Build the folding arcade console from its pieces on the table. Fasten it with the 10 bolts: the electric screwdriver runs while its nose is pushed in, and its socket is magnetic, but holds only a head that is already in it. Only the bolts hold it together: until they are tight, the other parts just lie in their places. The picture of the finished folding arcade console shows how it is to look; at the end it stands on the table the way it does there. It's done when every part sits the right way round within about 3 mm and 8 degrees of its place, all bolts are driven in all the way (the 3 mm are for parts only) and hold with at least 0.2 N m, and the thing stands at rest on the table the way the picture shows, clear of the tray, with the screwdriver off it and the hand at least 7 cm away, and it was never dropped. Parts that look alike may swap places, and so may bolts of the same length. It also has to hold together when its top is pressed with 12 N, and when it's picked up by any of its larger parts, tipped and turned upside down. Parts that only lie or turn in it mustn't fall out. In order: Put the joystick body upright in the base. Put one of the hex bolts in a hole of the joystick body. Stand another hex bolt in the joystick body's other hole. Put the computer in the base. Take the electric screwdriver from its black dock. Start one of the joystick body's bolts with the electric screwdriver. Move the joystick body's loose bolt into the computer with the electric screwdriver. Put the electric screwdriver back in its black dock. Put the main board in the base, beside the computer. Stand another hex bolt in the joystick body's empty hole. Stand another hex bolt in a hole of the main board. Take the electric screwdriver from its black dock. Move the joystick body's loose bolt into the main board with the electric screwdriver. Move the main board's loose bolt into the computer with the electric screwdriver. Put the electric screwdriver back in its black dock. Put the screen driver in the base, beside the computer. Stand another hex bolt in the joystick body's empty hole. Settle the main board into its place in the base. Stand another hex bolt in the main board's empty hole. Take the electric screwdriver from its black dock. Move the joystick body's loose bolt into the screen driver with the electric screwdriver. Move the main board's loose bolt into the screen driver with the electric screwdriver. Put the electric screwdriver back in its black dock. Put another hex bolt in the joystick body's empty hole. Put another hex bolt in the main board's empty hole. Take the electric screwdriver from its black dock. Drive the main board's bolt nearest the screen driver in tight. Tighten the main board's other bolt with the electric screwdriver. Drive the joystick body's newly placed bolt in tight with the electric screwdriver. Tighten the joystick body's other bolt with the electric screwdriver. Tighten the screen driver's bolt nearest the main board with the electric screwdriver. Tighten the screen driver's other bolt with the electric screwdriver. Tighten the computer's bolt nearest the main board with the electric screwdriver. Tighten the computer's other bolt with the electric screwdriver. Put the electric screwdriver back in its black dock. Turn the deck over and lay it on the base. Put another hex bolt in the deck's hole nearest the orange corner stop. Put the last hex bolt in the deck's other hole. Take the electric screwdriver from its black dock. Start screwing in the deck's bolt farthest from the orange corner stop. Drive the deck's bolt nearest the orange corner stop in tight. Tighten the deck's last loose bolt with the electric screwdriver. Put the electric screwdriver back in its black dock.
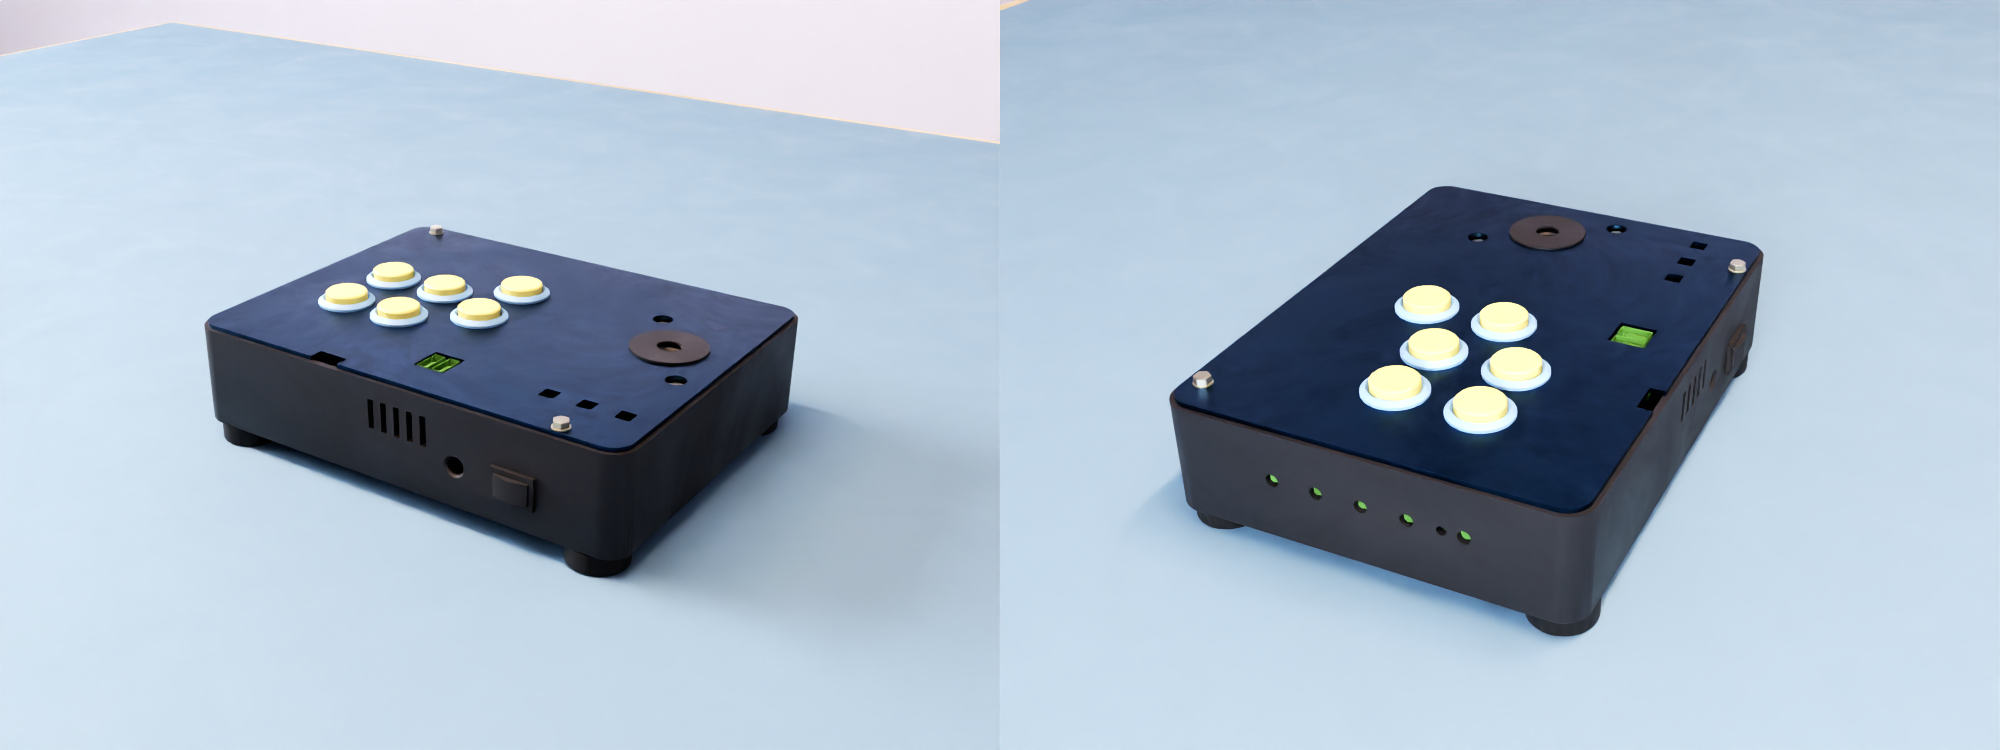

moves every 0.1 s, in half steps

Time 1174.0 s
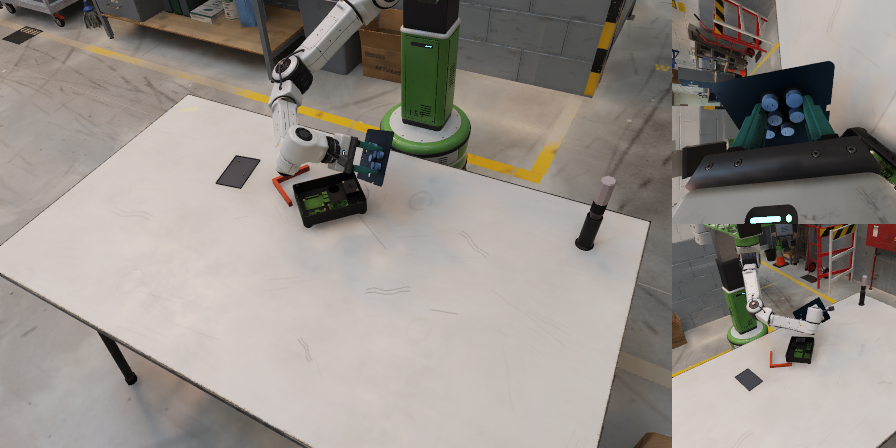C546 R509729527585548524477573436051e452703595

R478490540458476461500
R478492540455478460500
R476494541453480461500
R477496539456482462500
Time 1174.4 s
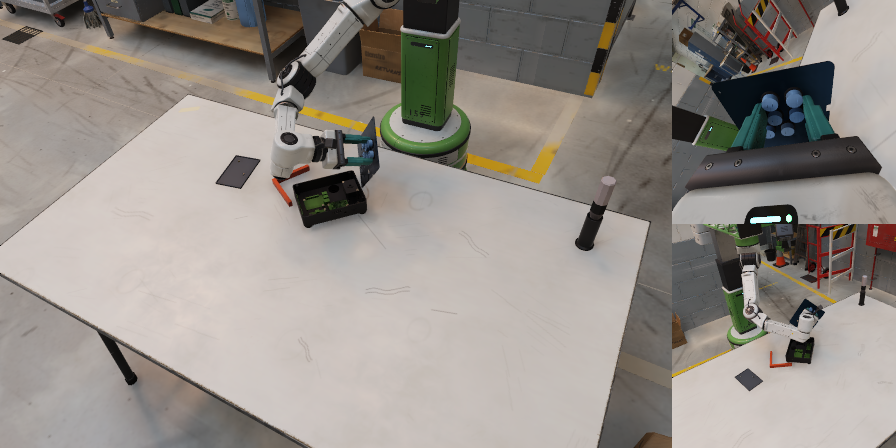C546 R504728535592530525508549413051e453713604

R478498536458486465500e503522528
R479502533460488466500e494508528
R477506534461490468500e489502526
R479522529468494472500e494504519
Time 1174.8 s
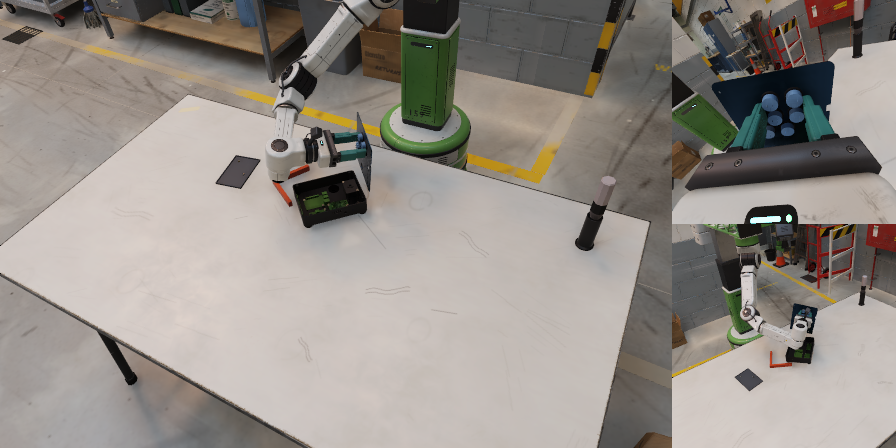C546 R500728543595514527525516404051e452716610

R480534522473496478500e499506512
R486536512482498487500e501502502
R491530505493498495500
R496518500
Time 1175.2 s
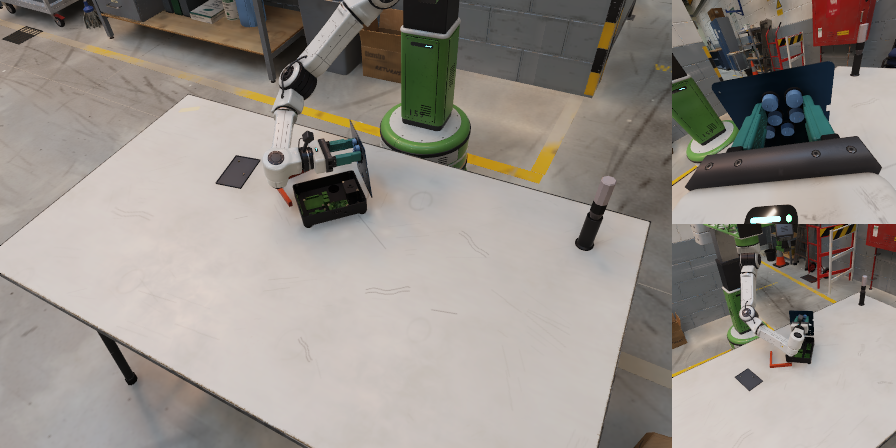C546 R496735546596507527527500404051e453716611

R500506500500500500500
Re496494500
R500498500
hold
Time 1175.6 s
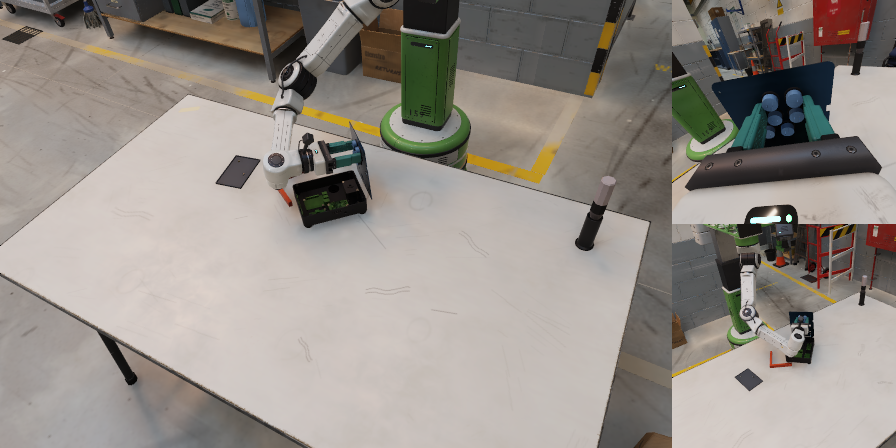C546 R496736546596507527527500404051e452716610

hold
hold
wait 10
R497508499
R495520498
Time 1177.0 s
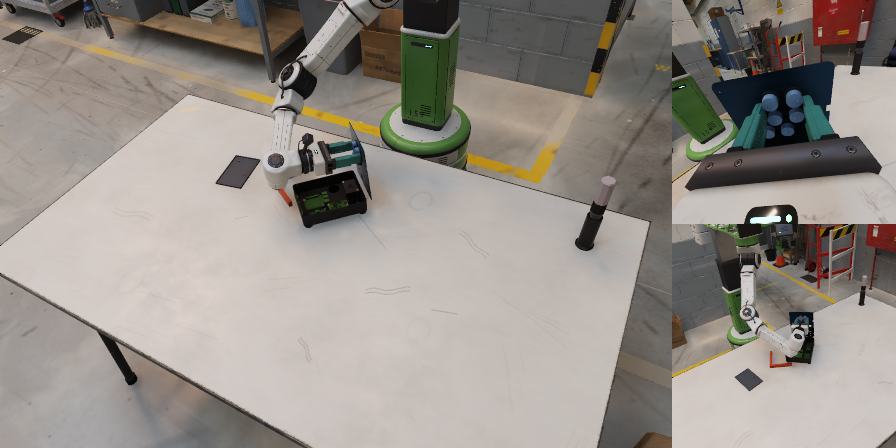C546 R496737546596507527527500404051e453716610

R494532496
R492538497
R493534499
R496524500
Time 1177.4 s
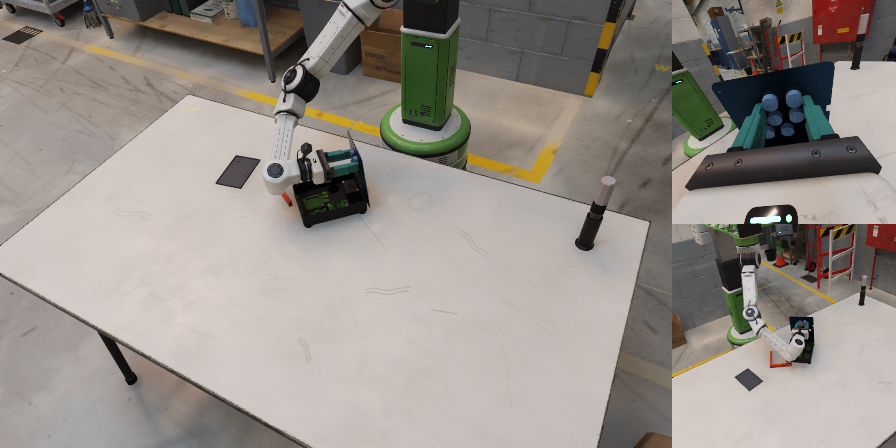C546 R494745545596507527527500404051e455717607

R498514501
R500506500
hold
R500500500
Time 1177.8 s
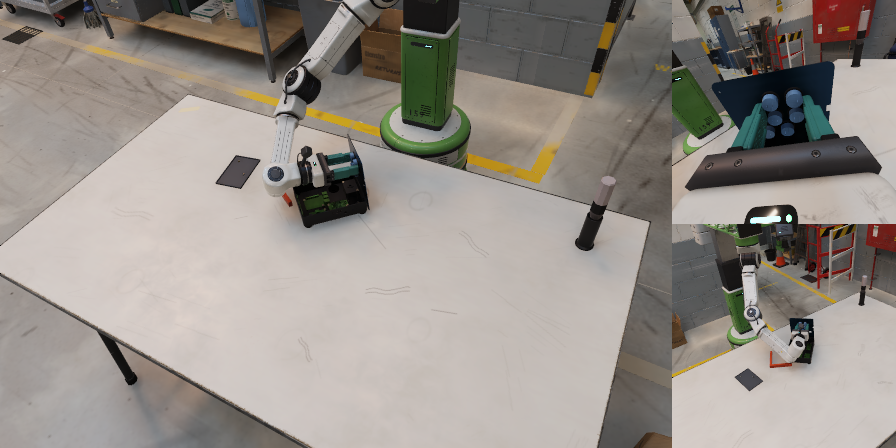C546 R494747545596507527527500404051e456717606

R500502500
hold
hold
R500500500
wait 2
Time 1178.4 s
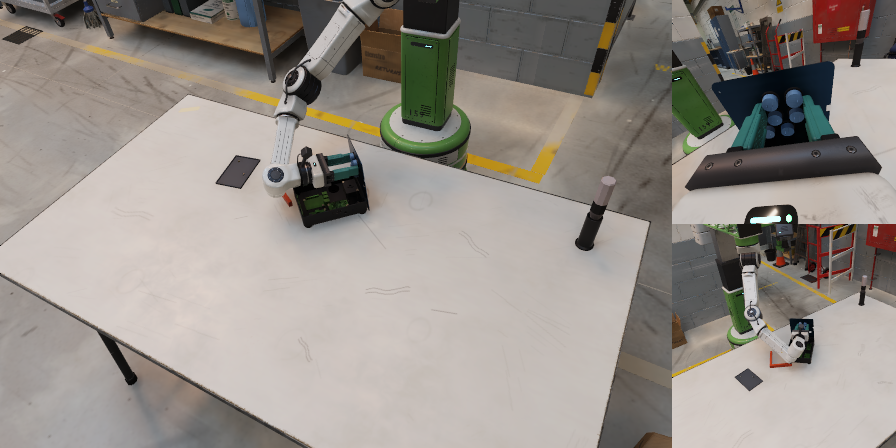C546 R494747545596507527527500404051e456717606

hold
R500500500500502500515
R500500500500502500512
R500500500500500500500
hold
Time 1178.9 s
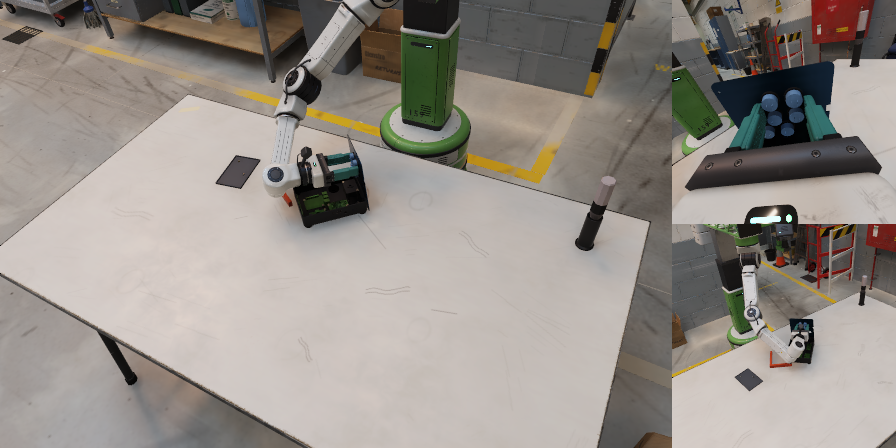C546 R494747545596506527527500404059e456717606

hold
R500498500
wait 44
R497498499
R487494497
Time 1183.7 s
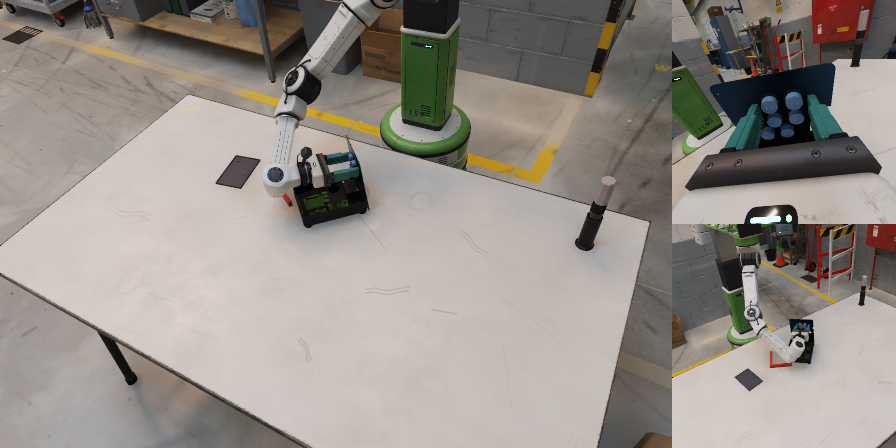C546 R494747545596506527527500404063e456717606

R478486496
R475474495
R477466494e480476497
R479462495
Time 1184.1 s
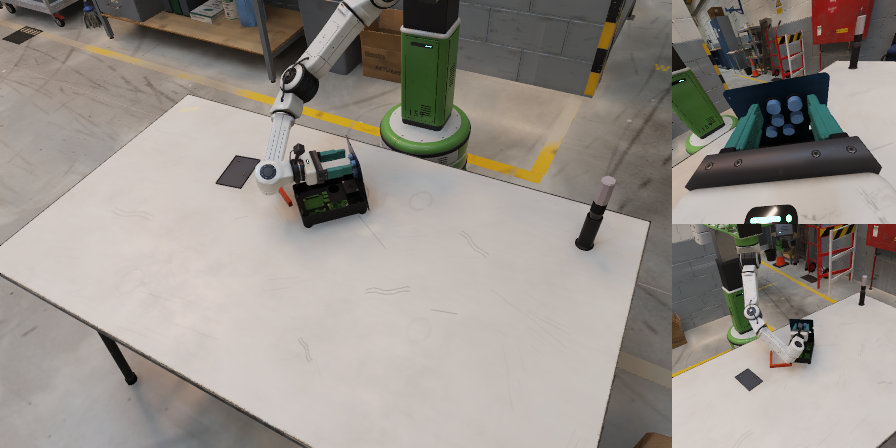C546 R489742543596506527527500404063e454714604

R485464497e480478501
R490472498
R495482498
R498492501
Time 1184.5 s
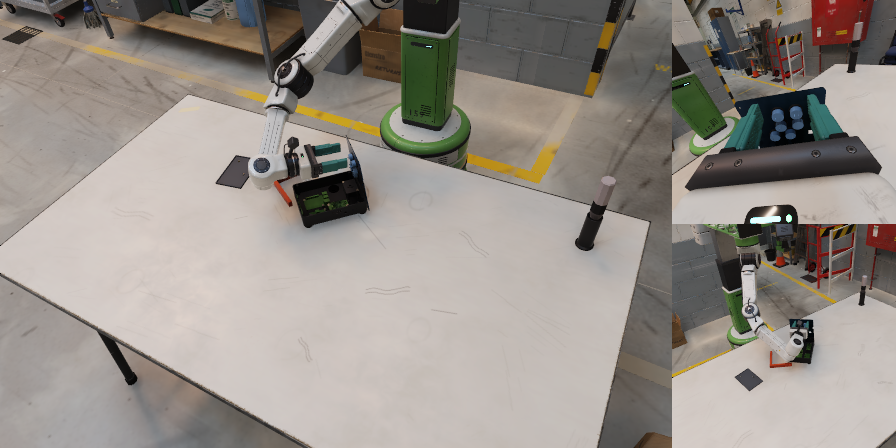C546 R486736543596507527527500404063e451710605

hold
hold
hold
hold
B498498500
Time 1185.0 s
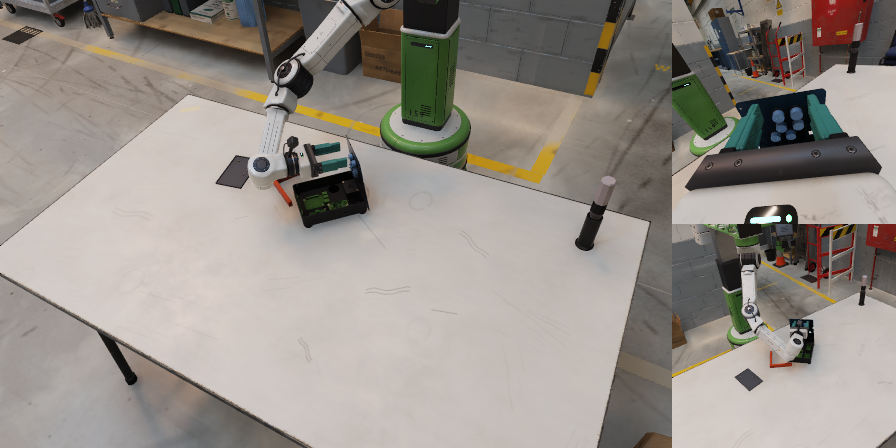C546 R486736543596507527527500404063e451710605

B493491500
B486482500
B480474500
B476469500
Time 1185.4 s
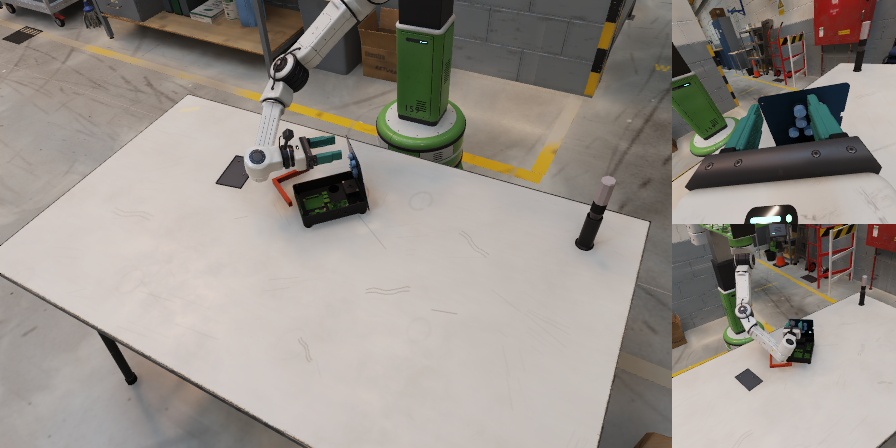C546 R481736554596506527527500404063e447710614

B474466500
B474465500
B476468500
B480474500
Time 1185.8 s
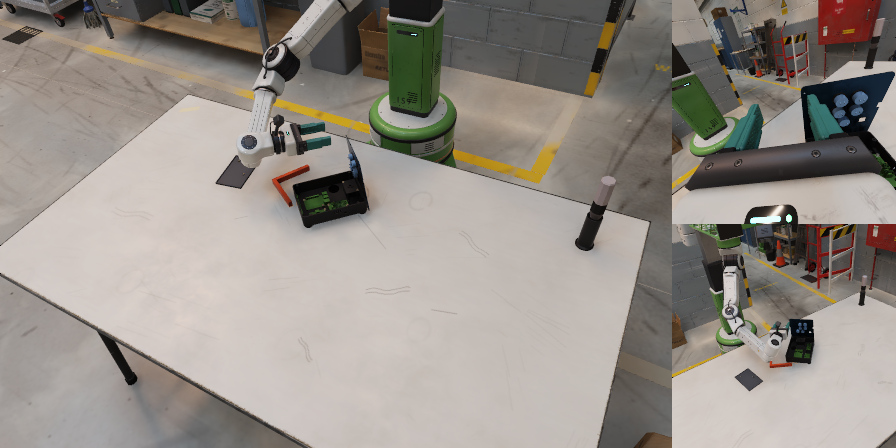C546 R474736570596506527527500404063e439710630

B486482500
B493491500
hold
hold
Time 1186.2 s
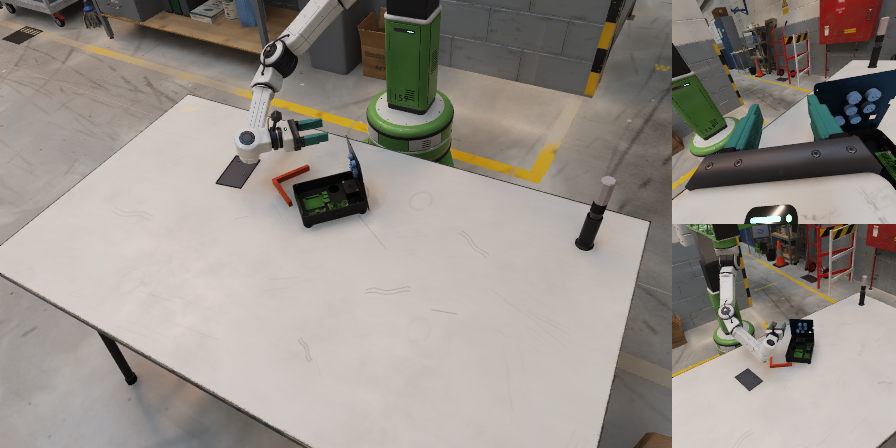C546 R472736574596507527527500404063e437710636

hold
hold
hold
hold
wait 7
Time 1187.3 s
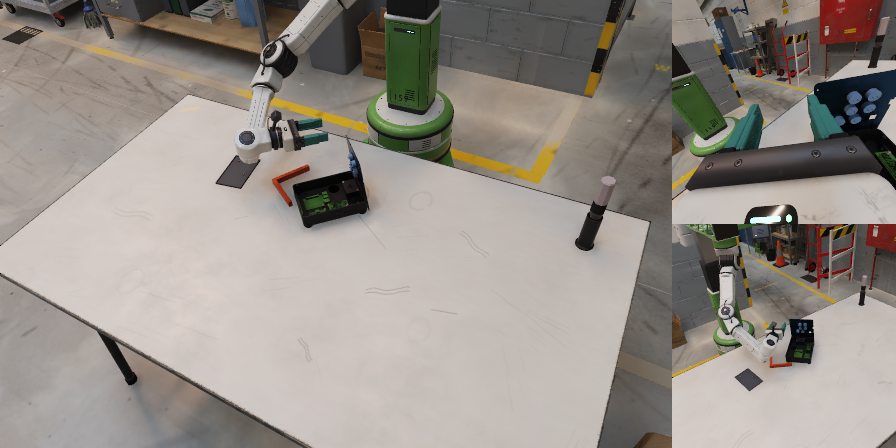C546 R472736574596507527527500404063e437710636

R502496499499500503473
R504488498494500510500
R507476496485498519500
R513460495476498532500
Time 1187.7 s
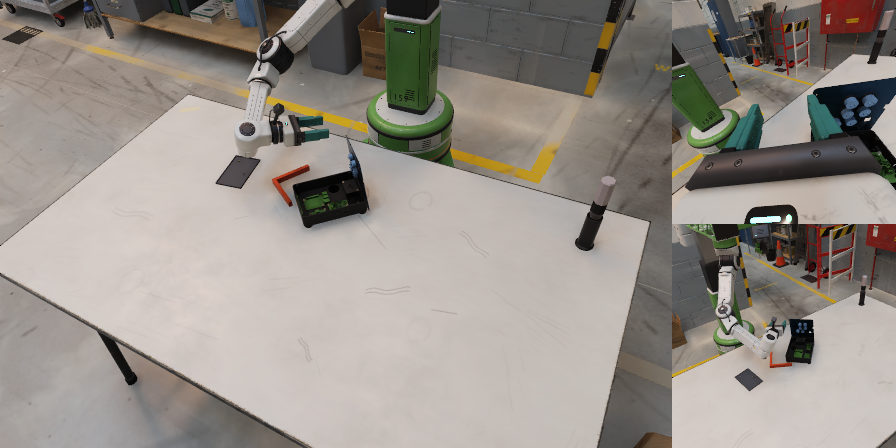C546 R474733573595518527528495404058e434708637

R519448493470496542500
R517438489468494548500
R516436487467492550500
R516436487466490553500
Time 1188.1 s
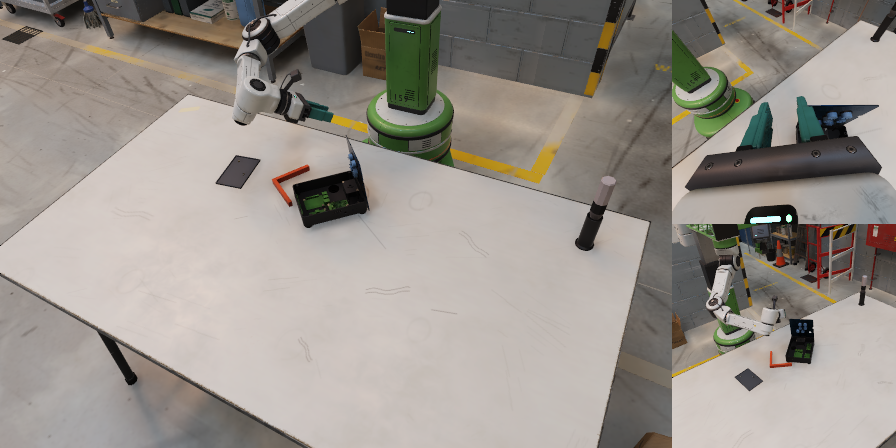C546 R477720571580556522537484408036e425693641

R519440488468488552500
R521446489473486548500
R525454487475486544500
R530466485477486543500
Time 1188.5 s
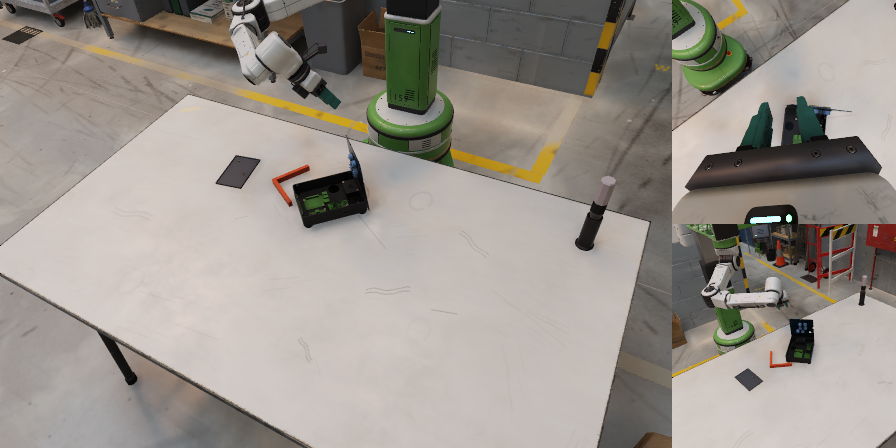C546 R482709568552584515552482417036e421674637

R537476481478484545500
R541486479481484546500
R543496478482484545500
R538508478482484545500e537428441
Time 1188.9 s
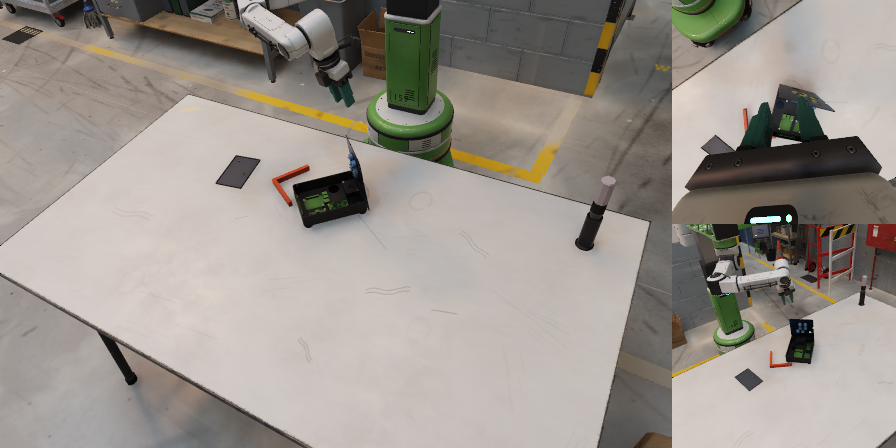C546 R491708564520598506566491426036e426658626

R533518481484484544500
R525528487485484546500
R521538492488482547500
R517546494489482548500
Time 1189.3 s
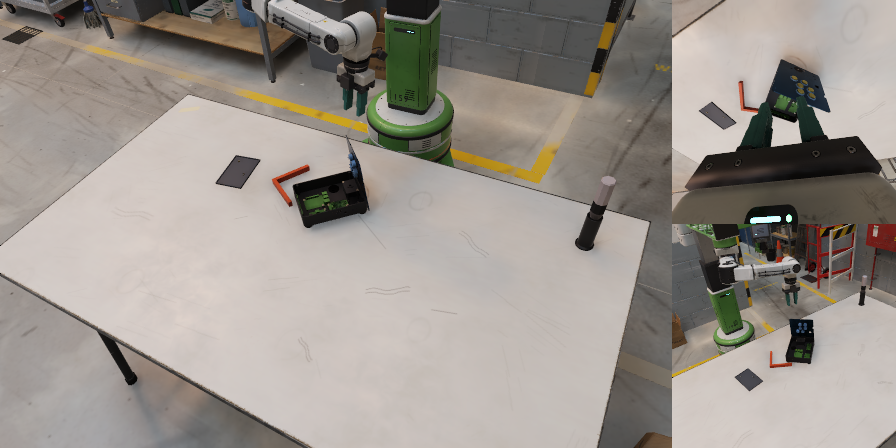C546 R496715561486599496576509435036e436646612

R514556493489482553500
R512560494491480558500
R514562493492480560500
R514562493492482560500
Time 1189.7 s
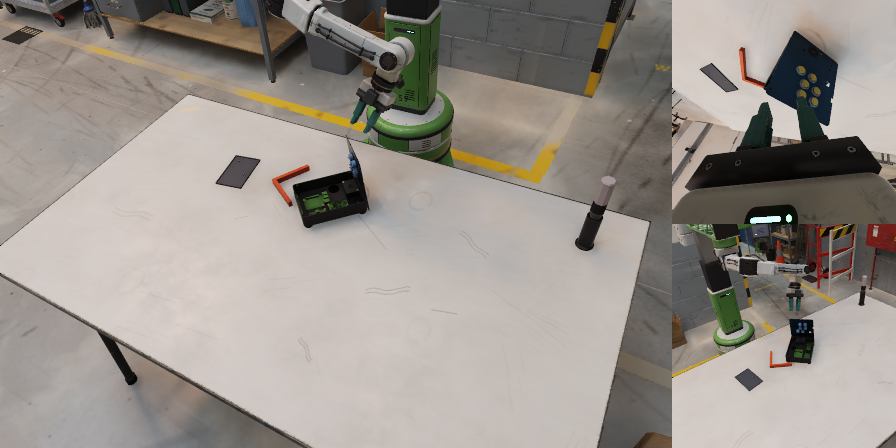C546 R499728560447584485575537445036e456644596

R512562492495484561500
R512564492498486562500
R514566493500486563500
R515566495502488562500
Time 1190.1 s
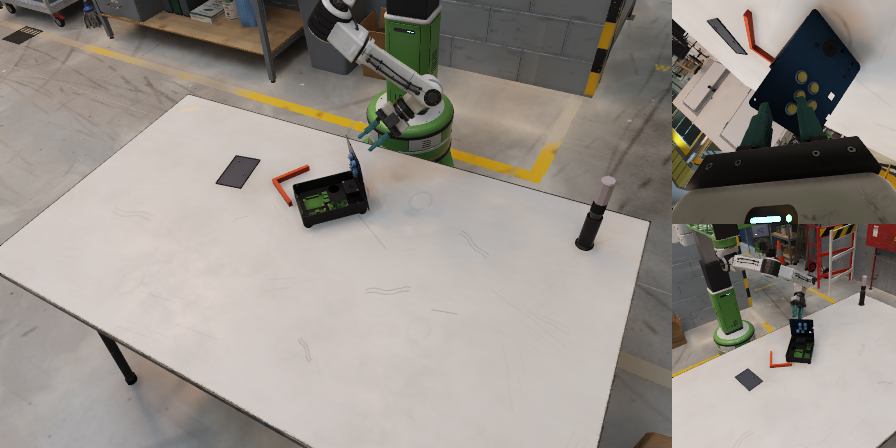C546 R502742557418552476556567451036e484655582

R514564497504490561500e623602482
R512558501503494555500
R509550500504496547500e605580507
R503540496502498539500e594560513
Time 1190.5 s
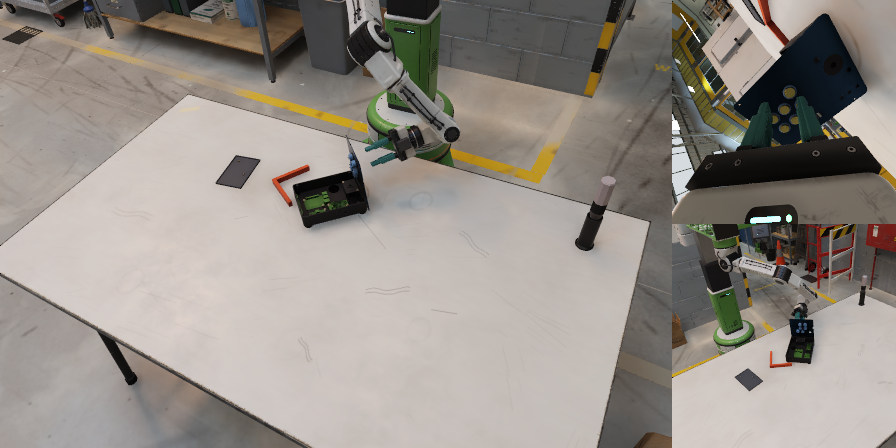C546 R504753557405518473529584455036e509674580

R496530496501498529500
R487520496502498517500e529530508
R484508495
R489502496501500502500
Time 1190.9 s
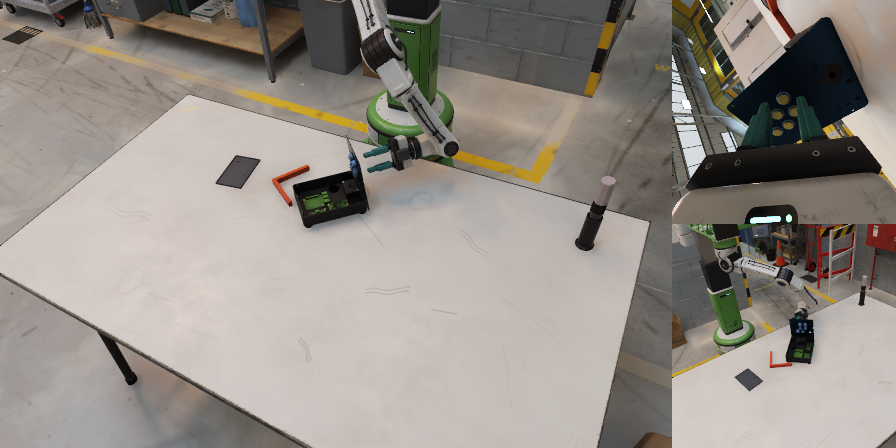C546 R501757556404507472519587456036e517681582

R496500500
hold
hold
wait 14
R496500500499500498495
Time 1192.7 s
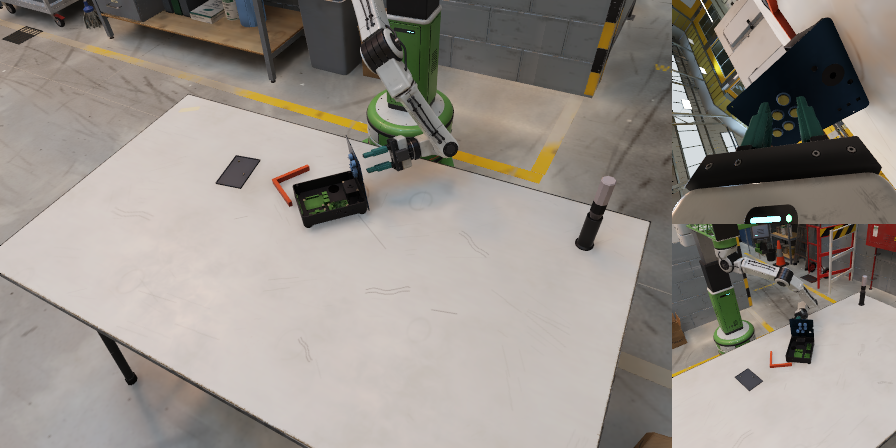C546 R501757556404507473519588456036e517681582

R486500498501500497500
R478500496502502495500
R474500493501502493505
R476500492501502493500
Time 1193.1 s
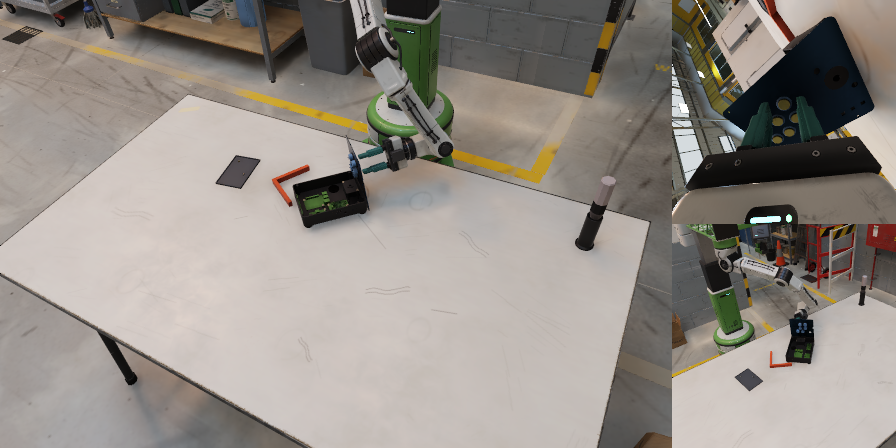C546 R497757555404511473522587456036e513679582

R479500495
R487502497
R490502498
R493500499
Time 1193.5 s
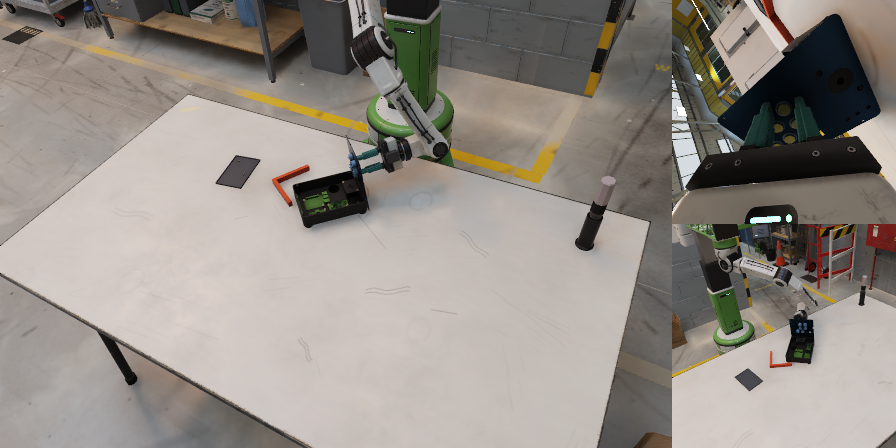C546 R494758554404512474523587456031e511679581

R496500500
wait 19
R500498500500500500469
hold
hold
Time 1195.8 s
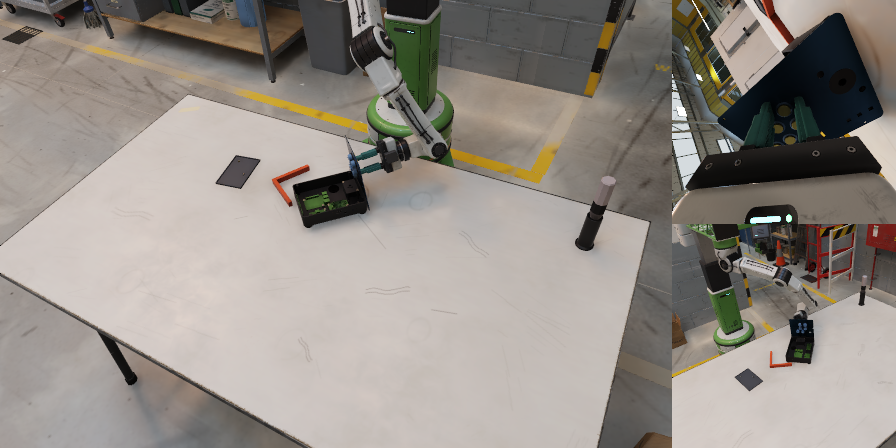C546 R493758554404512474523587456031e510679581

hold
hold
hold
hold
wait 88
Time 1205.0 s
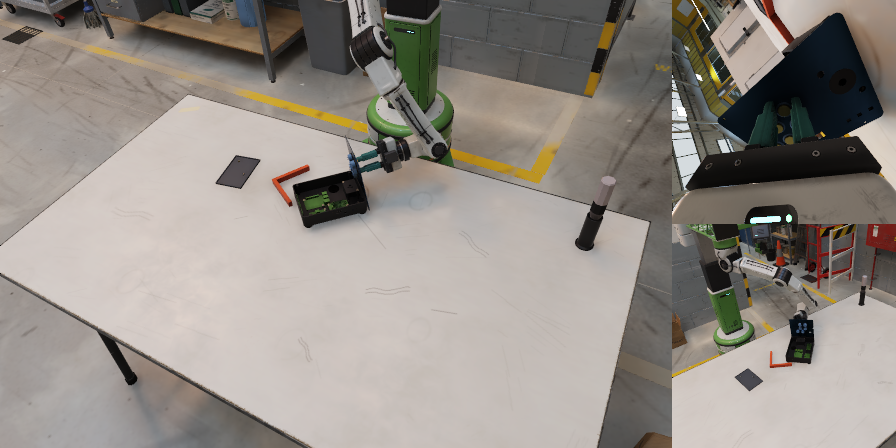C546 R493758554404513474523587456023e510679581

R503488501
R507472501
R506460499503500492500
R501456497505500479500
